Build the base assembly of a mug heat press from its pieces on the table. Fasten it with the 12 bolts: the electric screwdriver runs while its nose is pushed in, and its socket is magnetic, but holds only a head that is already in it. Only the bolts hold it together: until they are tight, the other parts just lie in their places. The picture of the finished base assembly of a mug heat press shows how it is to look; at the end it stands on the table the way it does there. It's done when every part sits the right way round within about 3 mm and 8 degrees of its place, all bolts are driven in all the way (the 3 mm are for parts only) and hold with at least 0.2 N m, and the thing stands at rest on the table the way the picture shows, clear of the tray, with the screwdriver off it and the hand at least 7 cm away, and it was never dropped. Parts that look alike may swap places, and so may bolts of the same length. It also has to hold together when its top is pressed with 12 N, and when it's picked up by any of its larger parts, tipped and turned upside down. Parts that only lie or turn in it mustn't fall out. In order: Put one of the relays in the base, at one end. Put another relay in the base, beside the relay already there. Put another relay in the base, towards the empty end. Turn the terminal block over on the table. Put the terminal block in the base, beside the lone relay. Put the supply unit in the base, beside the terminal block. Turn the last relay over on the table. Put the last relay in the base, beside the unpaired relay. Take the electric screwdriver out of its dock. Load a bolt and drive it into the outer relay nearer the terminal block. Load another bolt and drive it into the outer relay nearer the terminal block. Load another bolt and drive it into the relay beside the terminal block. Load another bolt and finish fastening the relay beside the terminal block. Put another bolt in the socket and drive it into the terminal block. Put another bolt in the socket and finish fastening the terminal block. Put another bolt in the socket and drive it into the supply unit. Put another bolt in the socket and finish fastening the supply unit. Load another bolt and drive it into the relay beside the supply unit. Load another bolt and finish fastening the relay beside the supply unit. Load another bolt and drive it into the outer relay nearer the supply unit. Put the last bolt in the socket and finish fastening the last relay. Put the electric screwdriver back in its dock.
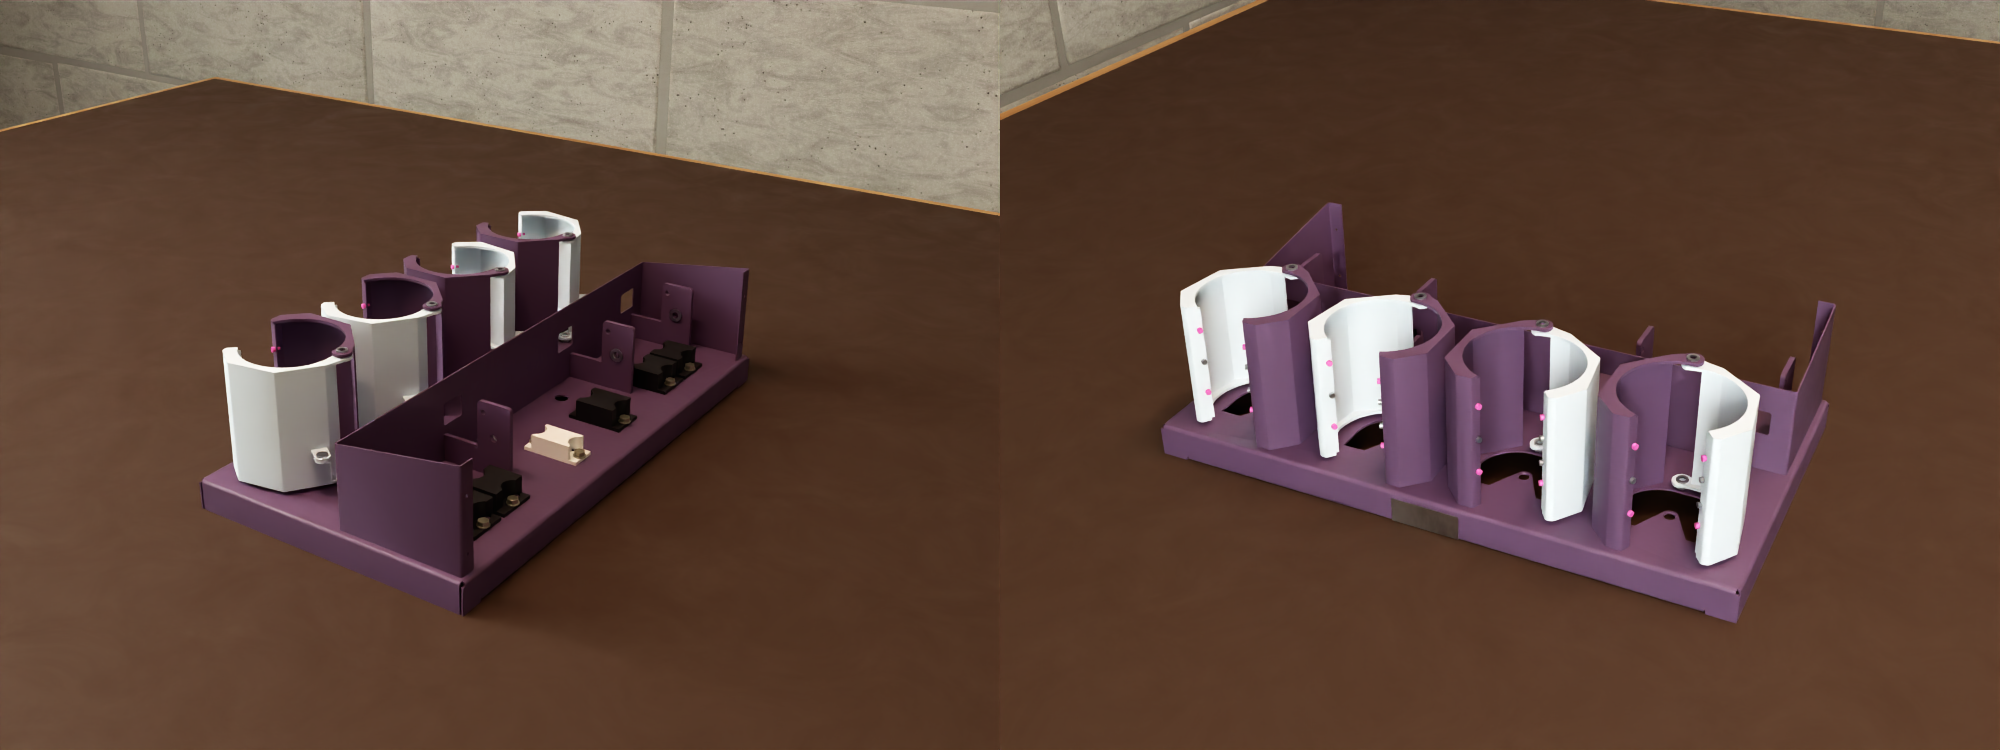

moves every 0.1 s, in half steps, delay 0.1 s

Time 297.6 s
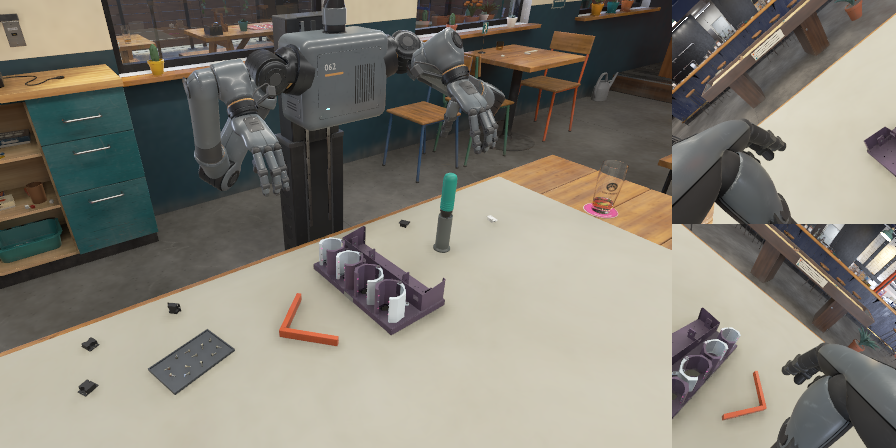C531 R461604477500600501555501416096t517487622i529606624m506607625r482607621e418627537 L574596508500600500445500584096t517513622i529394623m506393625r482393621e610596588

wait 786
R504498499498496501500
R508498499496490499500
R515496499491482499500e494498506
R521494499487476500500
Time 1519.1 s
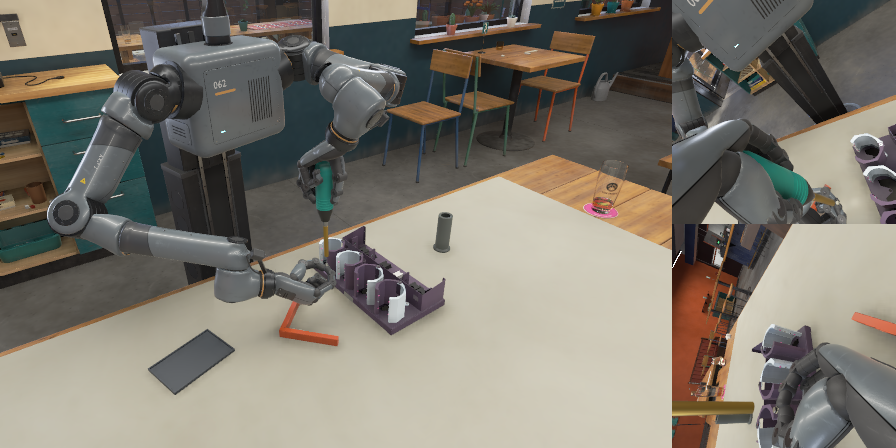C531 R493655461565493576568551447000t518539607i524549609m506544568r487541560e362617458 L492609461505599489584489447028t517475623i526430624m506431624r486457556e529570534

Li501512497m499512496
Li501512497m499512496
Li501512497m499512496
Li501512497m499512496
Li501512497m499512496
Li501512497m499512496
Li501512497m499512496
Li501512497m499512496
Li501512497m499512496
Li501512497m499512496
Li501512497m499512496
Li501512497m499512496
Li501512497m499512496
Li501512497m499512496
Li501512497m499512496
Li501512497m499512496
Lt504473491i501512497m499512496
Li501512497m499512496
Li501512497m499512496
Lt503473491i501512497m499512496
Li501512497m499512496
Li501512497m499512496
Li501512497m499512496
Li501512497m499512496
Li501512497m499512496
Li501512497m499512496
Li501512497m499512496
Li501512497m499512496
Li501512497m499512496
Li501512497m499512496
Li501512497m499512496
Li501512497m499512496
Li501512497m499512496
Li501512497m499512495
Li501512497m499512495
Li501512497m499512496
Li501512497m499512496
Li501512497m499512496
Li501512497m499512496
Li501512497m499512496
Lt502473491i501512497m499512496
Li501512497m499512496
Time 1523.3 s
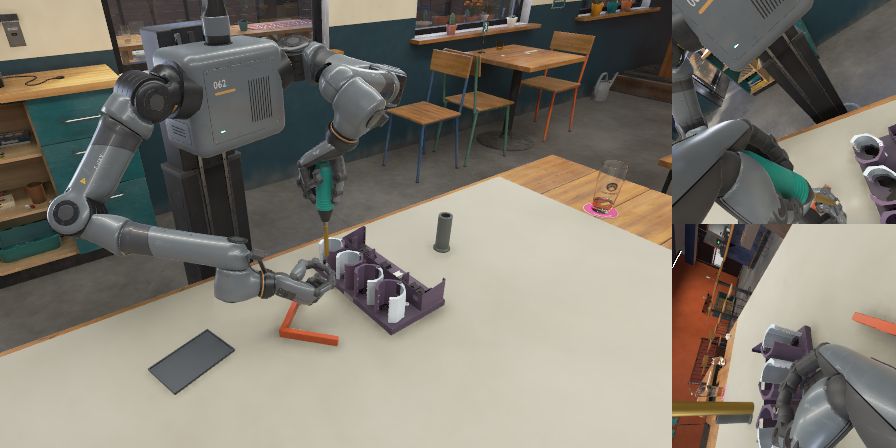C531 R493655461565493576568551447000t518539607i524549609m506544568r487541560e362617458 L492609461505599489584489447028t517475623i526430624m506431624r486457556e529570534

Li501512497m499512495
Lt503473491i501512497m499512495
Li501512497m499512495
Li501512497m499512496
Li501512497m499512496
Li501512497m499512496
Li501512497m499512496
Li501512497m499512496
Li501512497m499512496
Li501512497m499512495
Li501512497m499512495
Li501512497m499512496
Li501512497m499512496
Li501512497m499512496
Li501512497m499512496
Li501512497m499512496
Li501512497m499512496
Li501512497m499512495
Li501512497m499512495
Li501512497m499512496
L500498500i501512497m499512496
L501504502i501512497m499512496
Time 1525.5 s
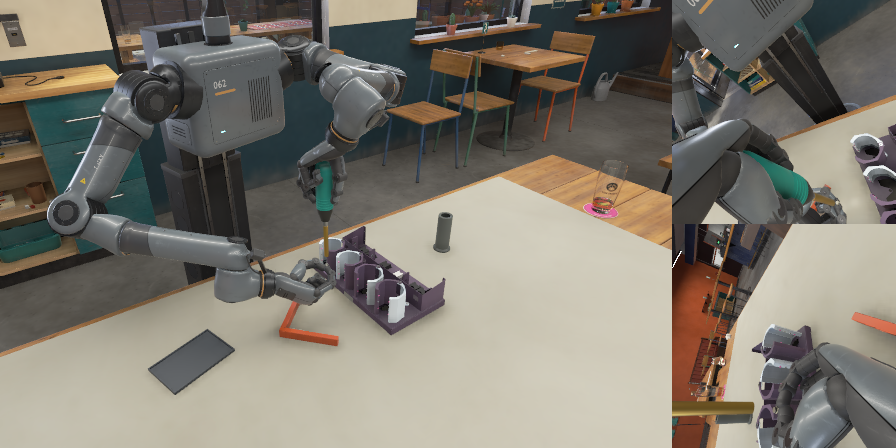C531 R493655461565493576568551447000t518539607i524549609m506544568r487541560e362617458 L492609461505599489584489447028t517475623i526430624m506431624r486457556e529570534

L499508503i501512497m499512496e503498503
L499514504500498500500i501512497m499512496
L499516504500496500500i501512497m499512496
L499518503i501512497m499512495
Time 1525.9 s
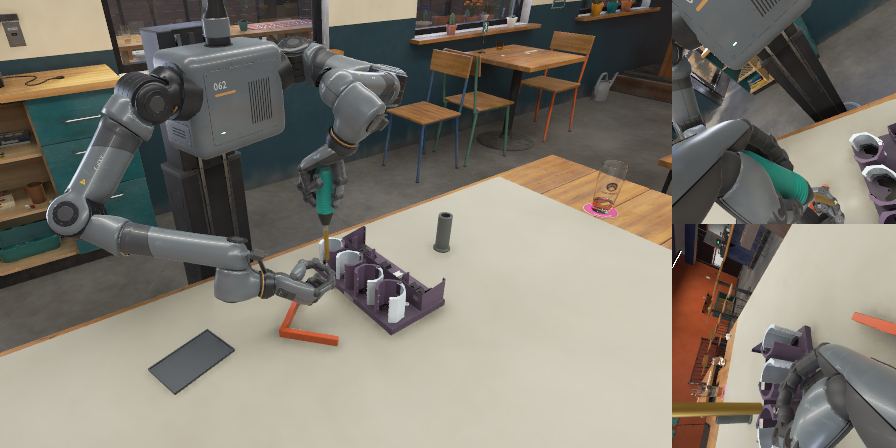C531 R493655461565493576568552447000t518539607i524549609m506544568r487541560e362617457 L492611461505599489584489448028t517475623i526430624m506431624r486457556e529570534

L498512501i501512497m499512495
L498506501i501512497m499512496
L500502500i501512497m499512496
L500500500i501512497m499512496
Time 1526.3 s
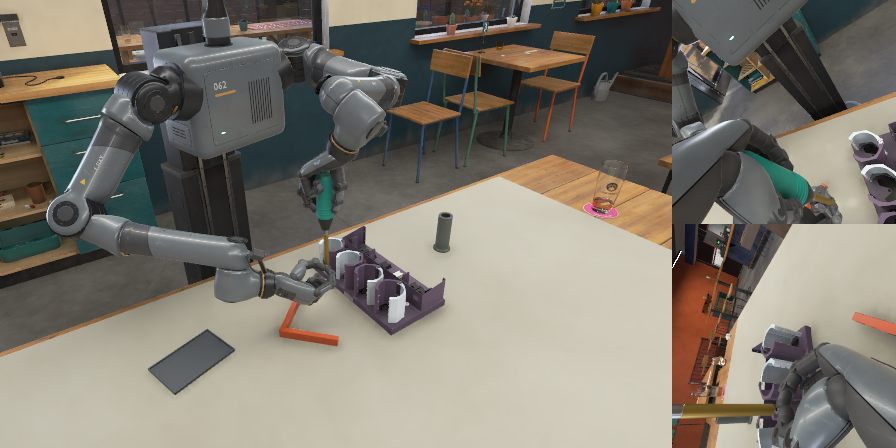C531 R493655461565493576568551447000t518539607i524549609m506544568r487541560e362617457 L492614461505599489585489448028t517475623i526430624m506431624r486457556e529572535

L501500502i501512497m499512496
L499498504500494500500i501512497m499512496
L499498504500490500500i501512497m499512496
L496498501500492500500i501512497m499512496
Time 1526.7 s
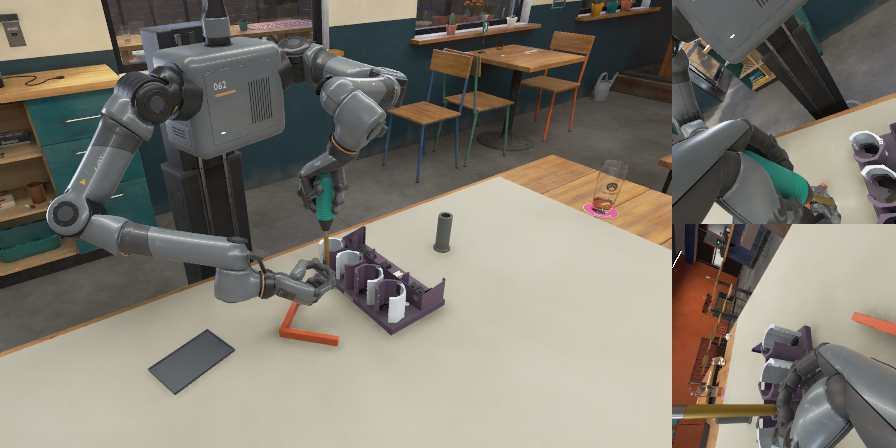C531 R493655461565493576568551447000t518539607i524549609m506544568r487541560e362617457 L492615461506599489586489451028t517475623i526430624m506431624r486457556e530572535

L497498499500494500500i501512497m499512496
L501498497500502500500i501512497m499512496
L504498499500510500500i501512497m499512495
L501496504500514500500i501512497m499512495
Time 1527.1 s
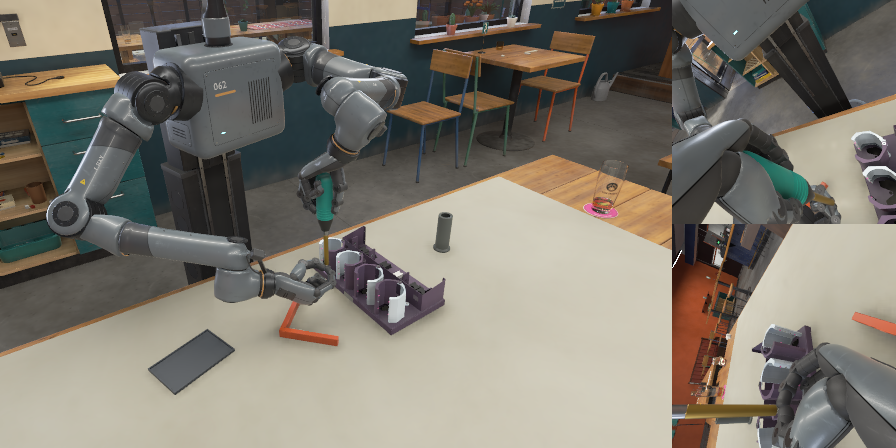C531 R493655461565493576568551447000t518539607i524549609m506544568r487541560e362617457 L492615461506599489587490451028t517475623i526430624m506431624r486457556e530573536

L498496505500514500500i501512497m499512495
L496498501500512500500i501512497m499512496
L497500497500508500500t504473491i501512497m499512496
L499498498500500500500i501512497m499512496
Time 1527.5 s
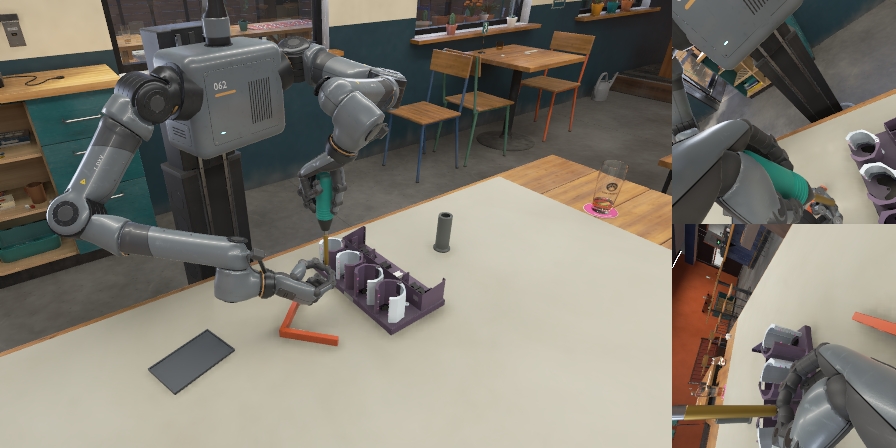C531 R493655461565493576568551447000t518539607i524549609m506544568r487541560e362617457 L492615461505599489582490443028t517475623i526430624m506431624r486457556e528573534

L503498501500496500500i501512497m499512496
L503500503500492500500t503473491i501512497m499512496
L501500502500490500500i501512497m499512496
Li501512497m499512496
